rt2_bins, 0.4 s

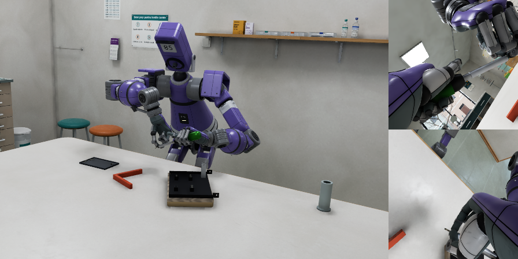R 574 90 870, 56 17 -81, -79 40 -47, 0, tips 19 41 106, 19 53 108, 7 45 63, -10 43 56. L 641 196 904, 83 -32 -46, -26 52 -81, 0, tips 66 -95 79, 21 -31 72, 5 -28 60, -10 -25 54. Base. Camera 2004 725 1324, -92 -31 -23, -33 94 4

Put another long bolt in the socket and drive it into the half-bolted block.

0 129 135 131 128 128 128 254 128 128 128 128 128 128 128 128 128 128 128 128 128 128 128 128 128 128 255 128 128 128 128 128 128 128 128 128 128 128 128 128 128 128
